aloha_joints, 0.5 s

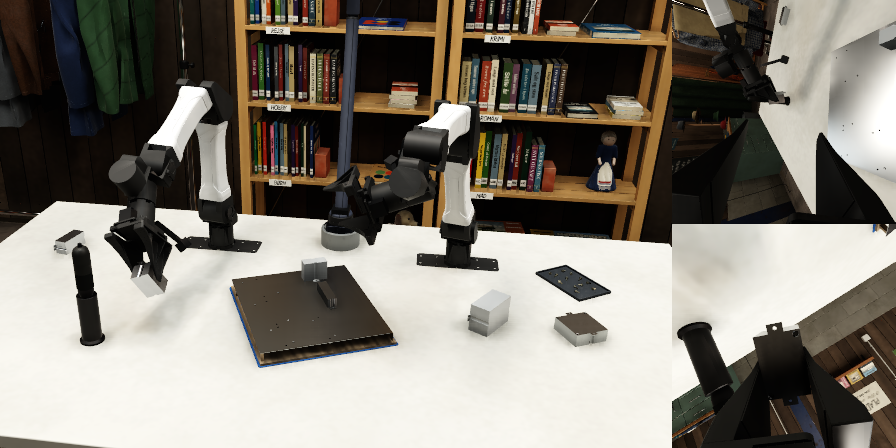R joints -12 0 120 7 70 11, 484 -319 120, 79 19 -58, 4 93 36, 40. L joints 15 24 67 63 26 31, 401 41 269, -5 -92 -40, -3 40 -92, 75. Camera 1689 208 791, -91 -12 -40, -14 99 2
[0.260, 0.422, 1.167, 1.104, 0.458, 0.546, 1.00, -0.203, 0.008, 2.095, 0.131, 1.218, 0.198, 0.53]

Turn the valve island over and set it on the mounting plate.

[0.282, 0.413, 1.203, 1.032, 0.456, 0.587, 1.00, -0.006, -0.034, 2.166, -0.137, 1.140, 0.229, 0.40]
